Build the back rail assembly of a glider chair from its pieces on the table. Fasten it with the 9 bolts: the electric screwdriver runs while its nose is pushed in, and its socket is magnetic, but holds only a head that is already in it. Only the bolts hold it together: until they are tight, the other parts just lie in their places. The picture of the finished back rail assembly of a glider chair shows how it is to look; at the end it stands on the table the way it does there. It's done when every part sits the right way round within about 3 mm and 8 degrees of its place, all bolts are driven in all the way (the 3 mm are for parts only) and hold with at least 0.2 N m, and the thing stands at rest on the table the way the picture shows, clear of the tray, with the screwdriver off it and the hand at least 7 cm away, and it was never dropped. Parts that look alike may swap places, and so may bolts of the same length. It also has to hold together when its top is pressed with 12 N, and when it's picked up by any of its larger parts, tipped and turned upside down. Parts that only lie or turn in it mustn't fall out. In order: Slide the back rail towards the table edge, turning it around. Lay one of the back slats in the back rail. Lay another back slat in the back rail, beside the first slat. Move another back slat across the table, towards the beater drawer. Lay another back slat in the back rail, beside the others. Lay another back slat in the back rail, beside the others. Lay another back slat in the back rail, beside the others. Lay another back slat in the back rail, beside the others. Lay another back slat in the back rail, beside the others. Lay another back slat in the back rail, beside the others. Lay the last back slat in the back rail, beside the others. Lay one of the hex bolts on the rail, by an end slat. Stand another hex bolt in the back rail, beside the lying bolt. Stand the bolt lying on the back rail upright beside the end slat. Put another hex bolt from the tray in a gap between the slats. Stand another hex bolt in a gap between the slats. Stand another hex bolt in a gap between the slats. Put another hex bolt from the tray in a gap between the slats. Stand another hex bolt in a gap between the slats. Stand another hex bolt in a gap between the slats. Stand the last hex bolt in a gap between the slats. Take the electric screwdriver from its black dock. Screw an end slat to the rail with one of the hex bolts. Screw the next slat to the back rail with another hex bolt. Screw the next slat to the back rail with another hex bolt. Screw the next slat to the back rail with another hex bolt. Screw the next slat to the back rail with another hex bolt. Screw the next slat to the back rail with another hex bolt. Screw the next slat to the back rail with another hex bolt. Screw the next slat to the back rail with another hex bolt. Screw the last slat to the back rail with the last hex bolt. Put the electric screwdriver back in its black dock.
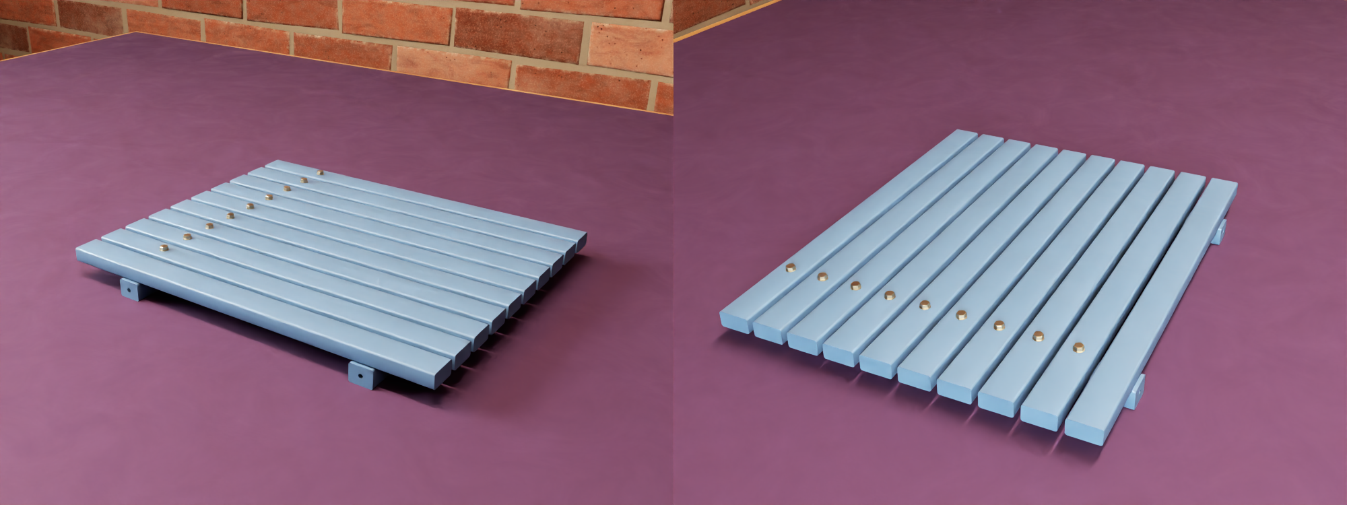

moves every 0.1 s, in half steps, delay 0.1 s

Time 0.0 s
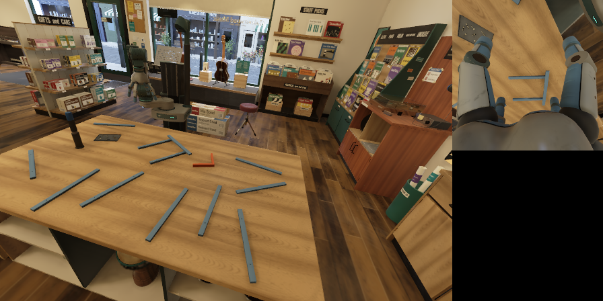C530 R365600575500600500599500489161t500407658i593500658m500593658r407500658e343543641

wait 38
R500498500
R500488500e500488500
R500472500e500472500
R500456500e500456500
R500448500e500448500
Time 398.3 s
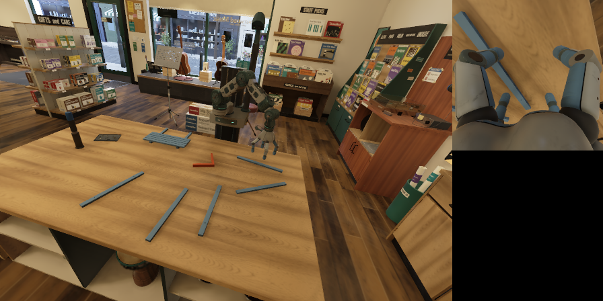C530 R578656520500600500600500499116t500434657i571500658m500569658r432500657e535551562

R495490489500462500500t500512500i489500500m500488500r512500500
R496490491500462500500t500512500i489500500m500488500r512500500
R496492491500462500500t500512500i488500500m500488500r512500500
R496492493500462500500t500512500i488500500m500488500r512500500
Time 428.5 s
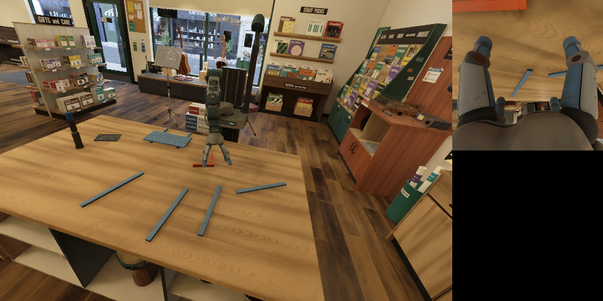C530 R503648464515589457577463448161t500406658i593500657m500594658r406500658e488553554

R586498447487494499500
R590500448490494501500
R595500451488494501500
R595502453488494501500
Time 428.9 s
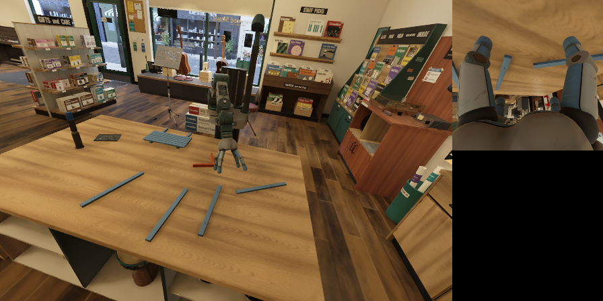C530 R524648451517585450580458456161t500406658i593500657m500594658r406500658e502560545

R594502457488494501500
R597504459488494501500
R595504459488496501500
R592504458488496501500
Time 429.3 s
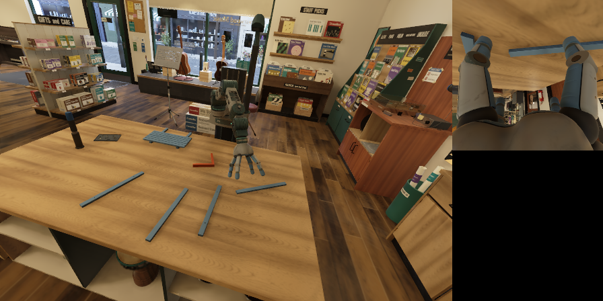C530 R542648442519581445582456462161t500406658i593500657m500594658r406500658e512566541

R590504456488494501500
R592504458488494501500
R583508462490496501500
R573514469492496500500
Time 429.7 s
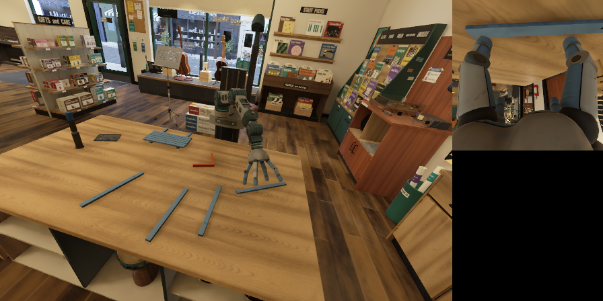C530 R562649433520577440583454469161t500406658i593500657m500594658r406500658e526576537

R546522478494498500500
R524530488
R507530494496500501500
R502526500
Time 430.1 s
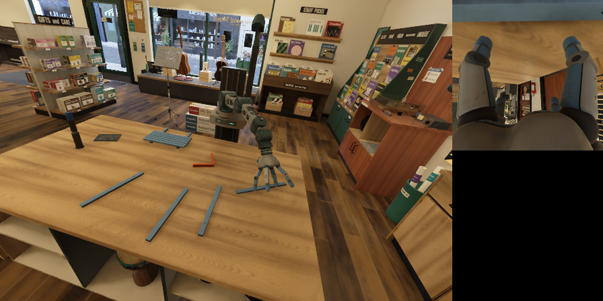C530 R573654428521575437584453473161t500406658i593500657m500594658r406500658e535588534

R500518502
R498512500
R497506505
R495500512
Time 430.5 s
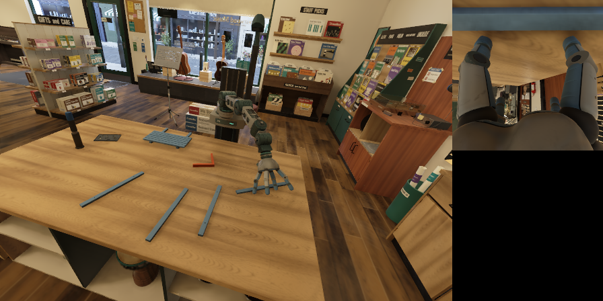C530 R574658428521574436584453473161t500406658i593500657m500594658r406500658e535590534

R491500521504500501500
R489502528509500502500
R487504536514500505500e487478507
R484506543520500507500
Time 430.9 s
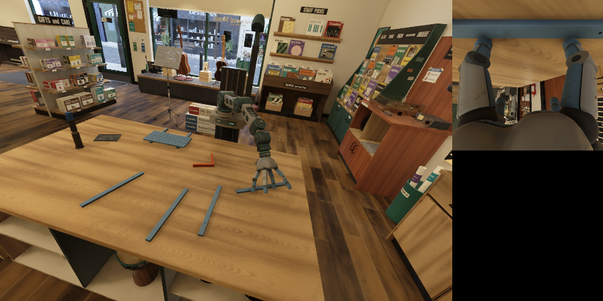C530 R572658433520577439585455471161t500407658i593500658m500594658r406500658e533584536

R483508546525500508500
R484512550525500508500
R484508550520500507500
R482504550516500506500
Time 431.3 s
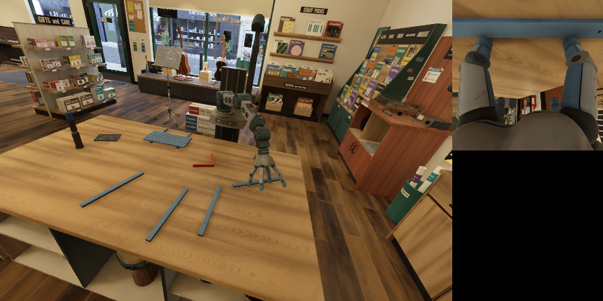C530 R569660442516586451587464465161t500407658i593500658m500594658r406500658e532580537

R482502550511500503500
R482504552
R480502553
R480500552
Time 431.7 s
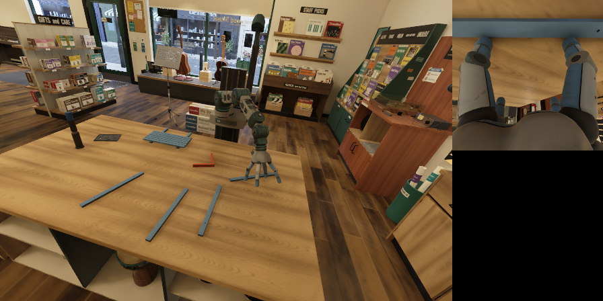C530 R564661454514590458587469463161t500407658i592500658m500594658r406500658e528570542

R480500553
R480500551
R484500541
R489498530
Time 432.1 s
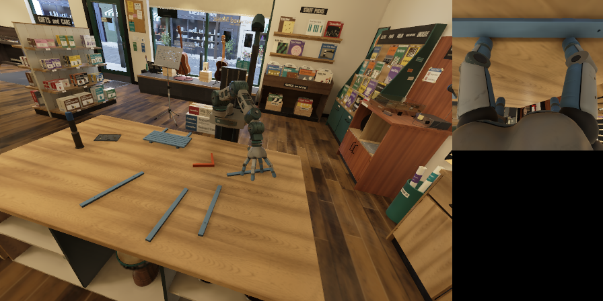C530 R560661465514590458587469463161t500407658i592500658m500594658r406500658e524563547

R495496514
R500490502
R503482495
R504470493
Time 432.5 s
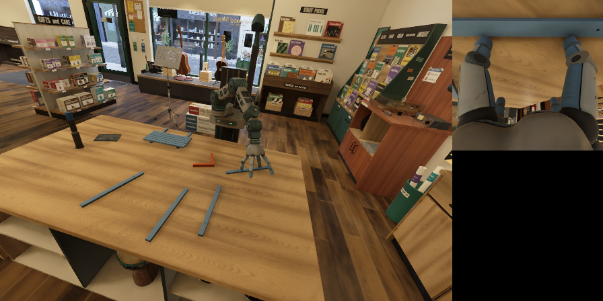C530 R559660467514590458587469463161t500407658i593500657m500594658r406500658e523561548

R502468493
R501474498
R500486500
hold
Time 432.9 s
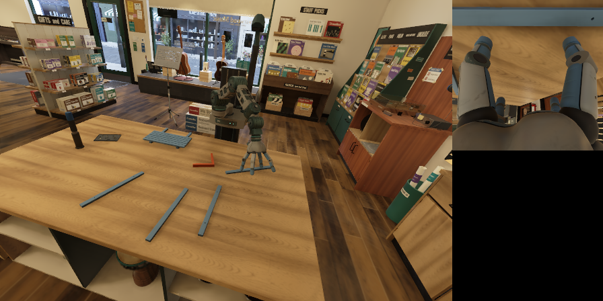C530 R560654466514590458587469463161t500407658i593500657m500594658r406500658e523559549

R500498500
hold
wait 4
Rt500508500i492500500m500492500r509500500
R499496502503506497500t500512500i488500500m500488500r512500500
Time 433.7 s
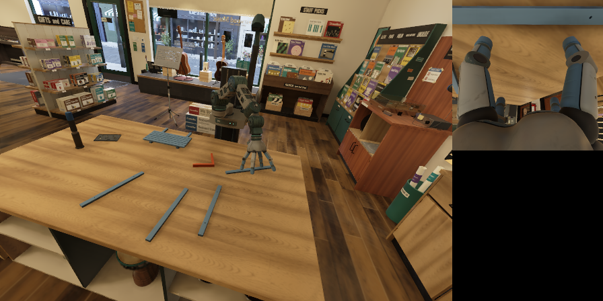C530 R560654467514590458587469463161t500407658i593500657m500593658r407500658e523558550

R498492507506518492500t500511500i488500500r511500500
R497490511509532487500t500510499i489500499m500490499r510500499
R498490515513544484500t500511500i489500500m500490500r510500500
R496488516516552481500t500511500i489500500m500489500r511500500
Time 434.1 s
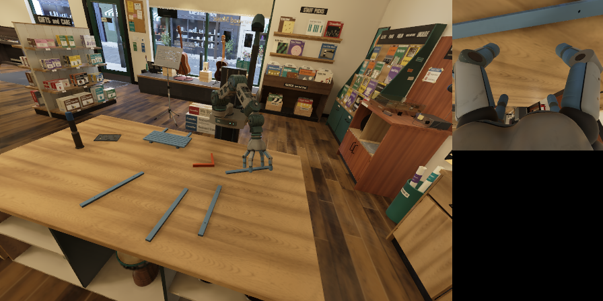C530 R559652468513591461577466447138t500423658i578500658m500579658r421500658e523557550

R494488518515556480500t500512500i488500500m500489500r511500500
R493490520516558481500t500511500i488500500m500489500r511500500
R493490520516558481500t500511500i489500500m500489500r511500500
R494490518516560483500t500511500i488500500m500489500r511500500
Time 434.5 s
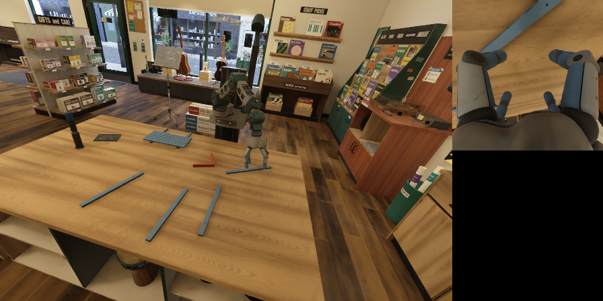C530 R558650473511594467538465414107t500439658i562500658m500564658r436500658e523554552

R492490517516560483500t500512500i488500500m500489500r511500500
R494488518516558483500t500512500i488500500m500489500r511500500
R492490518515560486500t500512500i488500500m500488500r512500500
R492490518515560486500t500513500i488500500m500488500r512500500
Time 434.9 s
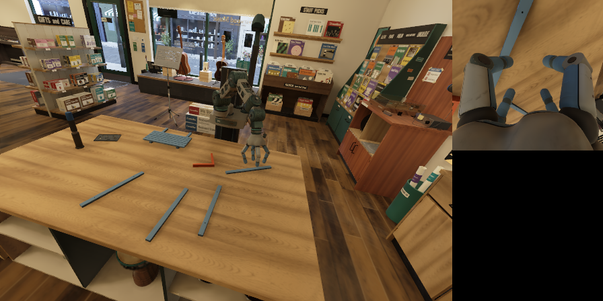C530 R556647477509596473492474404078t500454658i548500658m500551658r449500658e523552553

R495492520514560488500t500513500i487500500m500487500r513500500
R494492518514560488500t500506500i488500500m500487500r513500500
R494490518514560490500t500505500i494500500m500489500r506500500e497498503
R493490520514562490500i496500500r506500500
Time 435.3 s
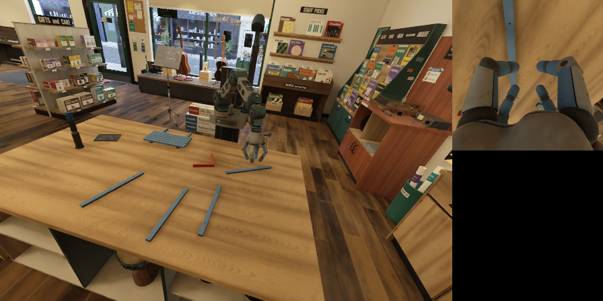C530 R555646481507597479454484413054t500465658i535500658m500538658r462500658e523550553

R490490519512562491500t500504499i496500499m500496499r505500499
R494488518513562493500t500501500i498500500r504500500
R495488520513562495500r502500500
R495490520511562495500t500499500
